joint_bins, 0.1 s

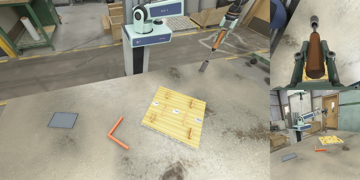R joints -43 106 55 55 -1 -106 93, 453 375 267, 1 -1 -100, 77 64 1, 27. Torso joints 605. Base. Camera 1029 -334 670, -61 16 -77, 26 96 -1

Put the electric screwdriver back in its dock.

128 125 127 127 128 131 128 27 128 128 128 128
